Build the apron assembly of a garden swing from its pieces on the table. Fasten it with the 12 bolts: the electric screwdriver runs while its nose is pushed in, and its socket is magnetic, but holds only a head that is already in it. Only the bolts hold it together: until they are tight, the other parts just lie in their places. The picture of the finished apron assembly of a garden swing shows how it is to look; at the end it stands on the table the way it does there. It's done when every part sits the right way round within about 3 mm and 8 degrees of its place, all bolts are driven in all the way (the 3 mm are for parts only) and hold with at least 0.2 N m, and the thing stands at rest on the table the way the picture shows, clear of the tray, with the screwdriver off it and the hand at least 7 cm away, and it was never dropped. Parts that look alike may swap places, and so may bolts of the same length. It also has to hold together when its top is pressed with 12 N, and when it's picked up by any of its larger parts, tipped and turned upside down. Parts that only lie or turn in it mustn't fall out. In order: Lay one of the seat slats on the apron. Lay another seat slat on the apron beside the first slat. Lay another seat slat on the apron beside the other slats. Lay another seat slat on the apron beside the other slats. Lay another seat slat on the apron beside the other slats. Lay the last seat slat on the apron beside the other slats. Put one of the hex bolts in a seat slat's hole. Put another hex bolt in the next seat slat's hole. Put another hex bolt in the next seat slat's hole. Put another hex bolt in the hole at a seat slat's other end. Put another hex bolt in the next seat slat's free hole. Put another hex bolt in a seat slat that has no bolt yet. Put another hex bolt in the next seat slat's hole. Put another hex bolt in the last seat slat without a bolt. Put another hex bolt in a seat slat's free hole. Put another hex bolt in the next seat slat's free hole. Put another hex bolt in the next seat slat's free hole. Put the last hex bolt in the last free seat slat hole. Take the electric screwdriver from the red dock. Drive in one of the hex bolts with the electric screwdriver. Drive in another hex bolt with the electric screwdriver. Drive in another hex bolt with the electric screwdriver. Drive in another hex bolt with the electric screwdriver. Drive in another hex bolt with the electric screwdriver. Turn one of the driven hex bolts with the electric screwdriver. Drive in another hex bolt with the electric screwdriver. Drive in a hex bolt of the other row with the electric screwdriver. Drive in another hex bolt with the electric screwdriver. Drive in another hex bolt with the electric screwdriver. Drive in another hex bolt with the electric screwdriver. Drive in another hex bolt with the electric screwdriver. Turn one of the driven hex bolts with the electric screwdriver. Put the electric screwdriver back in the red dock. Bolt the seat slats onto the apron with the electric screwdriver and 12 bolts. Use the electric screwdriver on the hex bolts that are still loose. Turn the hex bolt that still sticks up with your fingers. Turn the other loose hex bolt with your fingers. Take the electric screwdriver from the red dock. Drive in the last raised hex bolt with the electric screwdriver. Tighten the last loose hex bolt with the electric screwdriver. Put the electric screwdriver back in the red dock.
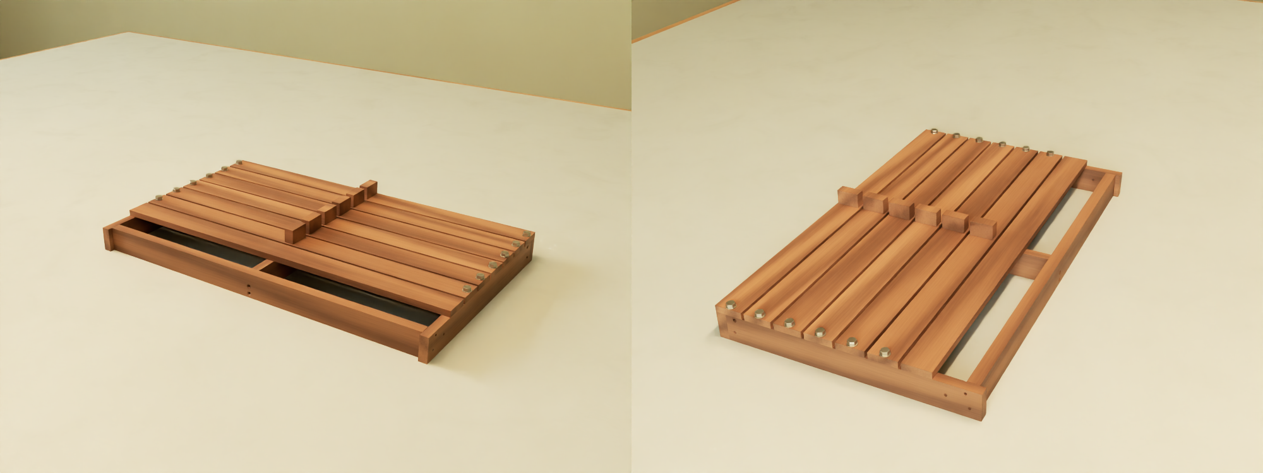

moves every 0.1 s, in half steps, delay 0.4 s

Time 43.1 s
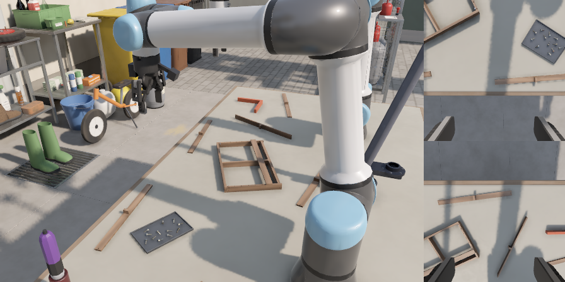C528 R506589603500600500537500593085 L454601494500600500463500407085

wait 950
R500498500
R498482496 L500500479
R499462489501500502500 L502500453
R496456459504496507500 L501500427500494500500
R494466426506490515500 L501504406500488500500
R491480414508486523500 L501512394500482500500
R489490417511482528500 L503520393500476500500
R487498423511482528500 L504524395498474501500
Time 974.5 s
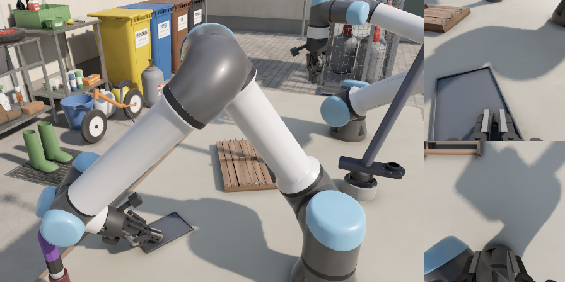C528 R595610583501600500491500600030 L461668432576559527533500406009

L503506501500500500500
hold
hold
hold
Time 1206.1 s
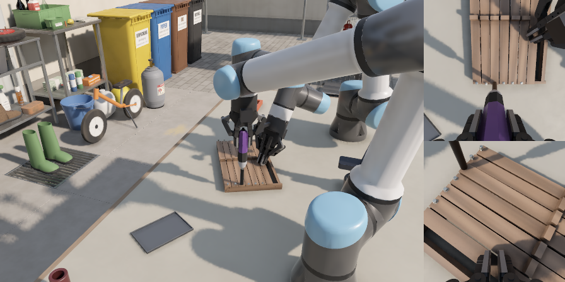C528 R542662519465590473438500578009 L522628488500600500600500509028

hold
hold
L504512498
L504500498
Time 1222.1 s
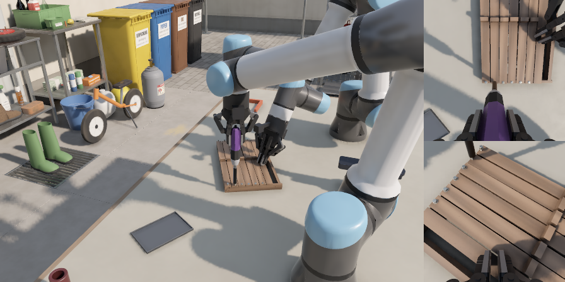C528 R542662519465590473438500578009 L516626488500600500600500509028

hold
hold
hold
hold
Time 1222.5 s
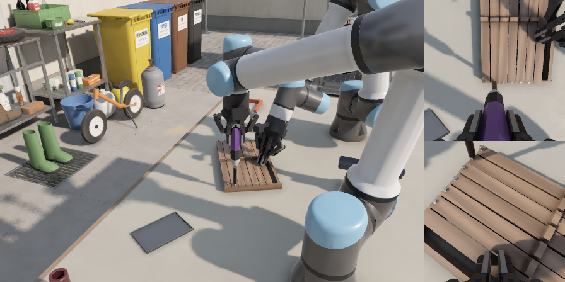C528 R542662519465590473438500578009 L516626488500600500600500509028

hold
L498502501
hold
L496502502
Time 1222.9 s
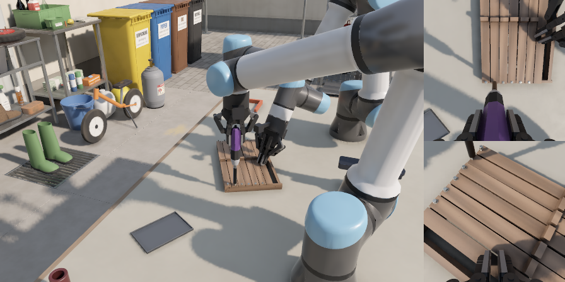C528 R542662519465590473438500578009 L516626488500600500600500509028

L496502502
hold
hold
hold
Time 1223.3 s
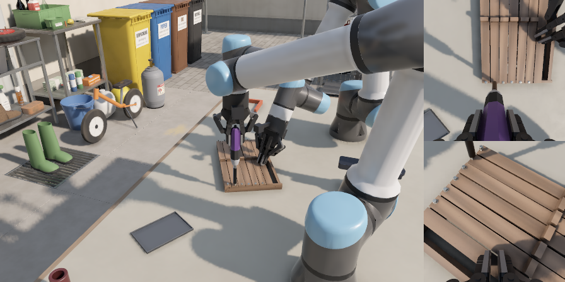C528 R542662519465590473438500578009 L516626488501600500600499509028

hold
hold
hold
hold
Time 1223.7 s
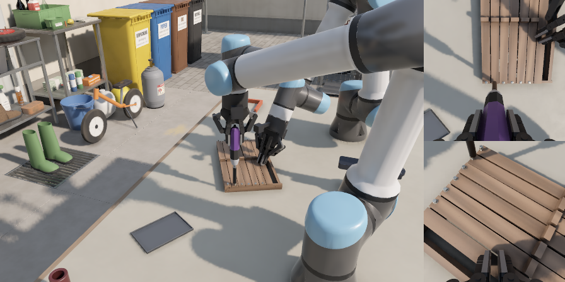C528 R542662519465590473438500578009 L516626488501600500600499509028

hold
hold
hold
hold
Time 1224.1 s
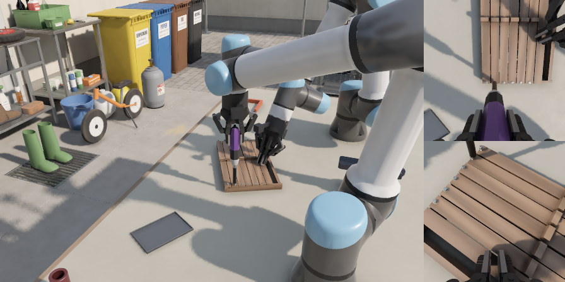C528 R542662519465590473438500578009 L516626488501600500600499509028

hold
hold
hold
hold
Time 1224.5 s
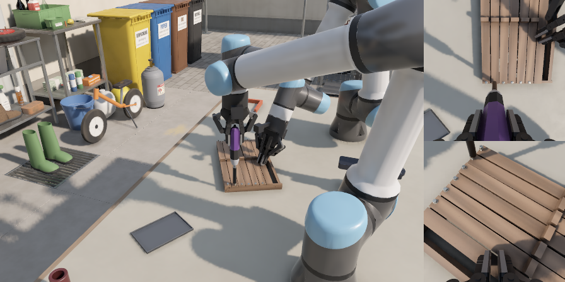C528 R542662519465590473438500578009 L516626488501600500600499509028

hold
hold
hold
hold
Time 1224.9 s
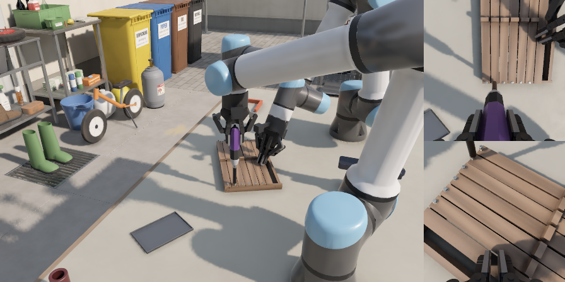C528 R542662519465590473438500578009 L516626488501600500600499509028

hold
hold
hold
L500506500
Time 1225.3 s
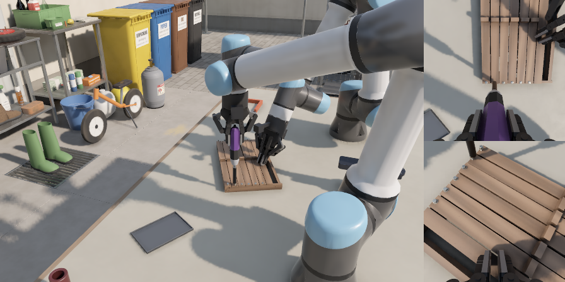C528 R542662519465590473438500578009 L516626488501600500600499509028

L500510500
L500510500
L500508500
L500510500
